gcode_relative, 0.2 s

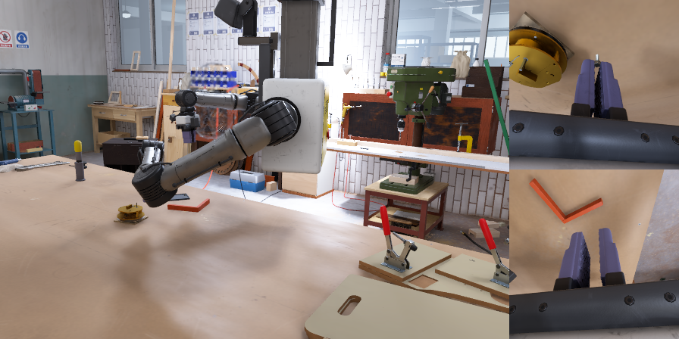R 489 -330 264, -8 3 -100, -34 -94 0, 14. L 520 10 102, 9 8 -99, -53 85 2, 5. Base. Camera -161 1422 557, 20 -95 -22, -98 -21 1

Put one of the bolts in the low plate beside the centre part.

T2 G91 G1 X16.8 Y-2.3 Z-2.0 A0.3 B-0.7 C7.7 S5.8
